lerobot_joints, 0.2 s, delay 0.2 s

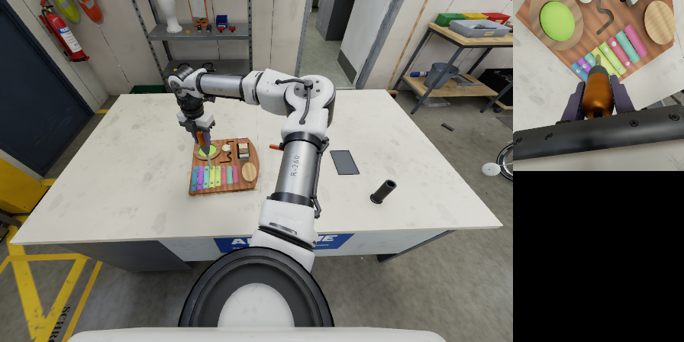R joints 23 105 -100 89 -74 81 83, 764 198 198, 0 -1 -100, -34 -94 1, 34. Torso joints 659. Base. Head 0 52. Camera 245 0 683, 62 0 -79, 0 -100 0
{"j1.pos": 22.9, "j2.pos": 105.3, "j3.pos": -99.7, "j4.pos": 88.8, "j5.pos": -74.3, "j6.pos": 81.4, "j7.pos": 83.1, "grip.pos": 31, "t1.pos": 658.8, "forward.pos": 0.0, "left.pos": 0.0, "turn_left.pos": 0.0, "pan.pos": 0.0, "tilt.pos": 52.0}

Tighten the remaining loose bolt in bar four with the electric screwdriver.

{"j1.pos": 23.2, "j2.pos": 105.0, "j3.pos": -100.0, "j4.pos": 89.5, "j5.pos": -74.8, "j6.pos": 80.6, "j7.pos": 83.4, "grip.pos": 0, "t1.pos": 658.5, "forward.pos": 0.1, "left.pos": -0.2, "turn_left.pos": 0.0, "pan.pos": -0.1, "tilt.pos": 52.0}
